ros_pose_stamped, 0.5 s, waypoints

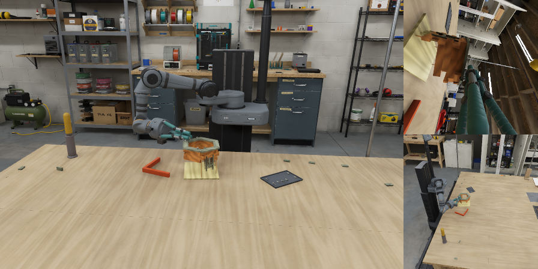R 434 -187 148, 50 86 1, -73 42 54, 8. Base. Camera 1677 -6 595, -94 -9 -33, -10 100 0
pose: {position: {x: 0.4340, y: -0.1869, z: 0.1479}, orientation: {x: -0.163, y: 0.683, z: 0.515, w: 0.492}}
gripper: {position: 0.0081}
base: {forward: 0.0000, left: 0.0000, turn_left: 0.000}

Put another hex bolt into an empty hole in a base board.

pose: {position: {x: 0.4340, y: -0.1869, z: 0.1455}, orientation: {x: -0.163, y: 0.683, z: 0.515, w: 0.492}}
gripper: {position: 0.0042}
base: {forward: 0.0000, left: 0.0001, turn_left: 0.000}
